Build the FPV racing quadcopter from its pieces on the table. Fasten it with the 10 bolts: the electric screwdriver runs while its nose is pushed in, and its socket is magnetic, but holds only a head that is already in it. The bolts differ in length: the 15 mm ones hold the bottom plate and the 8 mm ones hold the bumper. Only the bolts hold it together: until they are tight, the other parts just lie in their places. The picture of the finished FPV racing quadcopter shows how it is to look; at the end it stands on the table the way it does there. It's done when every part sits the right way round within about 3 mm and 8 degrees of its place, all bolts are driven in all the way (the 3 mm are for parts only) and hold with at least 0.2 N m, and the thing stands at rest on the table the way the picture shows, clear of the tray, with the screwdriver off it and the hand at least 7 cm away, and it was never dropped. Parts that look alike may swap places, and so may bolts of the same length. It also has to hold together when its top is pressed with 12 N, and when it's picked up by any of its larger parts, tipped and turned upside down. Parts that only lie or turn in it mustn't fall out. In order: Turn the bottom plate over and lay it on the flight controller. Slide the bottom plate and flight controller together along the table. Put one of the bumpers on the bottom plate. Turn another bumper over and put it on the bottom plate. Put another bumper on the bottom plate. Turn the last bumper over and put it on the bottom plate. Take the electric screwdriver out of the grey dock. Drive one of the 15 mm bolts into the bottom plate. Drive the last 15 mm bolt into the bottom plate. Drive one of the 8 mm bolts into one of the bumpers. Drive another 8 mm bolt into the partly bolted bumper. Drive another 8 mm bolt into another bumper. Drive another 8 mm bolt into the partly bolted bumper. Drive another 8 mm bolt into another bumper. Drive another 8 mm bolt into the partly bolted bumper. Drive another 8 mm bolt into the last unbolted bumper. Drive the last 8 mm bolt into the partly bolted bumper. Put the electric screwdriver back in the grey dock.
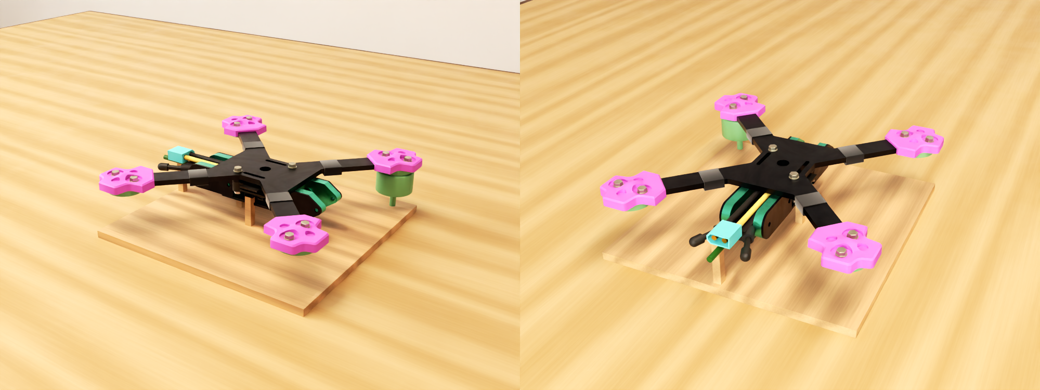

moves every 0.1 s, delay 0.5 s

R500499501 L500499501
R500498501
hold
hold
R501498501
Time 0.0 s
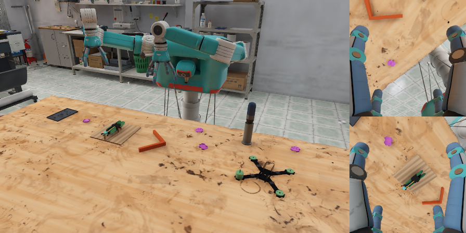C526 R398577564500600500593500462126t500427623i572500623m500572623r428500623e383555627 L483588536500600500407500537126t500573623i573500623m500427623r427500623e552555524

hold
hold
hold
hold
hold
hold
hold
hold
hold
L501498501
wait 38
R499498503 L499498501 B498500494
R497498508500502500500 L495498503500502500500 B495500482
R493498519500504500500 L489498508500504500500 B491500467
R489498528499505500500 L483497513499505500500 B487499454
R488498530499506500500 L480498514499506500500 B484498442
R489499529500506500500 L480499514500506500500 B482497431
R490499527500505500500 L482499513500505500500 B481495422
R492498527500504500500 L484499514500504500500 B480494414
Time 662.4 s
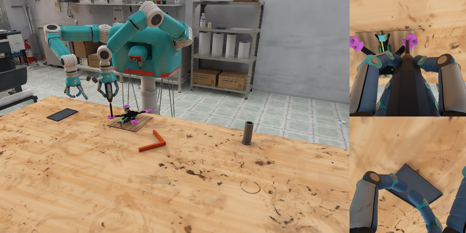C526 R354636589500600500447500415007t500490611i597500608m500510611r404500609e314554642 L415617548499600501406500467027t500520621i520500621m500480622r480500622e471522566

Li465496475m501536474r535496474
Li465496475m501536474r535496474
Li465496474m501536474r535496473
Li465496475m501536474r535496474
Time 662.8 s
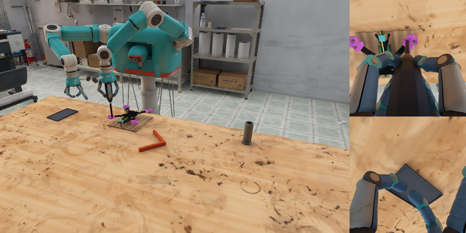C526 R354636589500600500447500415007t500490611i597500608m500510611r404500609e314554642 L415617548499600501406500467027t500520621i520500621m500480622r480500622e471522566

Li465496475m501536474r535496474
Li465496475m501536474r535496474
Li465496475m501536474r535496474
Li465496475m501536474r535496474
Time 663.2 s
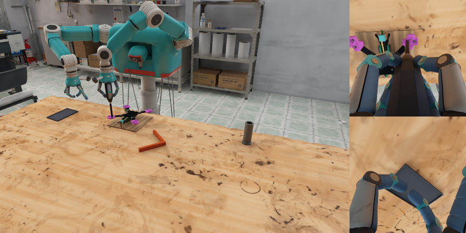C526 R354636589500600500447500415007t500490611i597500608m500510611r404500609e314554642 L415617548499600501406500467027t500520621i520500621m500480622r480500622e471522566

Li465496475m501536474r535496474
Li465496475m501536474r535496474
Li465496475m501536474r535496474
Li465496475m501536474r535496474
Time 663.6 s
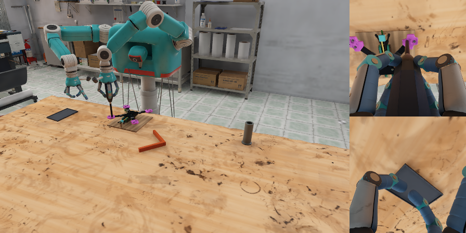C526 R354636589500600500447500415007t500490611i597500608m500510611r404500609e314554642 L415617548499600501406500467027t500520621i520500621m500480622r480500622e471522566

Li465496475m501536474r535496474
L502500501500500501500i465496475m501536474r535496474
L503497501501500502500i465496475m501536474r535496474
L506497499502500505500i465496475m501536474r535496474
L511499497504500509500i465496475m501536474r535496474
L515500496505500512500i465496475m501536474r535496474
L517501495506500514500i465496475m501536474r535496474
L517502495506500514500i465496475m501536474r535496474e538505480
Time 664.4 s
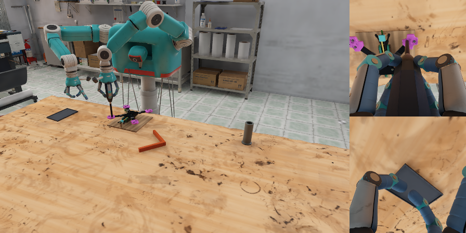C526 R354636589500600500447500415007t500490611i597500608m500510611r404500609e314554642 L415617548499600500406499467027t500520621i520500621m500480622r480500622e472521566

L515502494506500513500i465496475m501536474r535496474
L512501495505500511500i465496475m501536474r535496474
L508500497503500507500i465496475m501536474r535496474
L504497499i465496475m501536474r535496474
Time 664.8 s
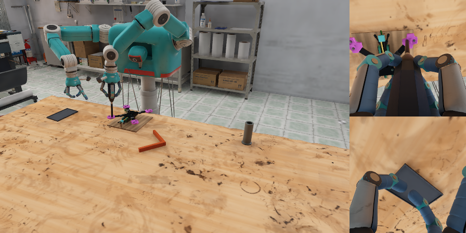C526 R354636589500600500447500415007t500490611i597500608m500510611r404500609e314554642 L420617546485599506406488467027t500520622i520500621m500480622r480500622e485520559

L501493500500501501500i465496475m501536474r535496474
L502490499i465496475m501536474r535496474
L505489499i465496475m501536474r535496474
L512488498i465496475m501536474r535496474
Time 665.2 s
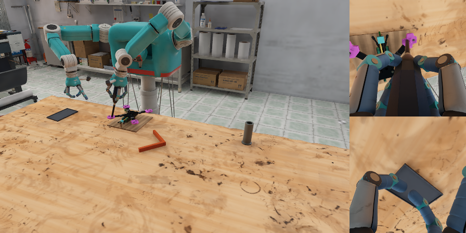C526 R354636589500600500447500415007t500490611i597500608m500510611r404500609e314554642 L425618544469594513410475465027t500520622i520500621m500480622r480500622e496523554

L522487496500500499500i465496475m501536474r535496474
L534487492499500498500i465496475m501536474r535496474
L544489489499500497500i465496475m501536474r535496474
L550491488499500497500i465496475m501536474r535496474e535489505
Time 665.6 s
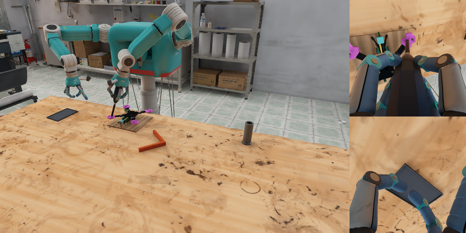C526 R354636589500600500447500415007t500490611i597500608m500510611r404500609e314554642 L426616544466593514410473466027t500520622i520500621m500480622r480500622e500523553

L551492488499500497500i465496475m501536474r535496474e539494505
L550492489499500496500i465496475m501536474r535496474e544501505
L550492489499500496500i465496475m501536474r535496474e546507505
L549492489499500497500i465496475m501536474r535496474e546510507
